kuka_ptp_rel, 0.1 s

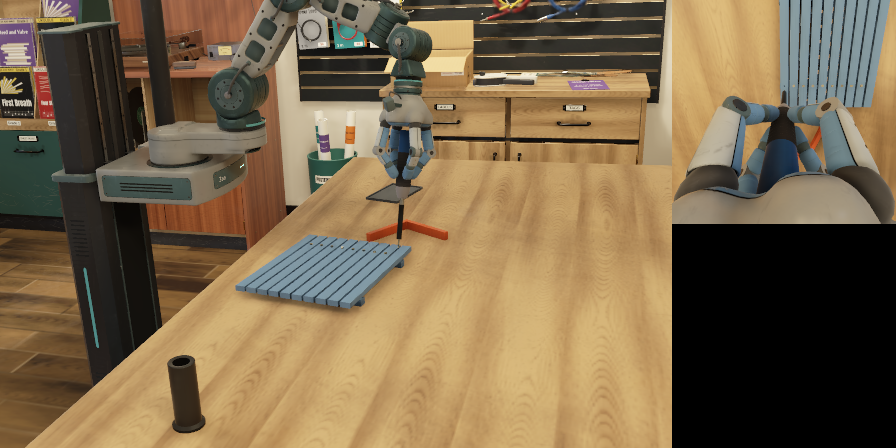R joints -3 2 27 96 26 56 -147, 624 -80 953, -3 -25 -97, -59 79 -19, 24, tips 0 -22 155, 20 0 155, 0 21 155, -21 0 155. Torso joints 597. Base. Camera 994 -1666 1400, -30 90 -32, 95 30 -5

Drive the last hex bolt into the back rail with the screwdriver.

PTP_REL {A1 -0.02, A2 -0.10, A3 0.09, A4 -0.08, A5 0.28, A6 0.02, A7 -0.29}
GRIP(9.2)
